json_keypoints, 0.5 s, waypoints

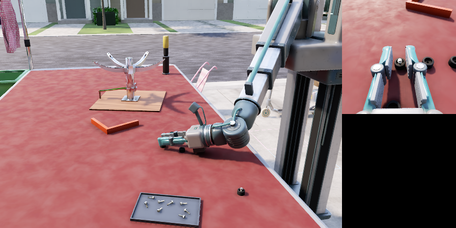R 628 304 28, 83 -50 -25, -51 -86 0, 20. Base. Camera 783 1169 456, -19 -91 -36, -98 20 0
{"arm": {"points": [527.8, 363.4, 58.1, 638.1, 321.3, 28.5, 617.5, 286.7, 28.5]}, "base": [0.0, 0.0, 0.000]}

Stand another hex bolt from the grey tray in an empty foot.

{"arm": {"points": [522.2, 366.1, 69.6, 632.4, 323.9, 40.0, 611.9, 289.5, 40.1]}}
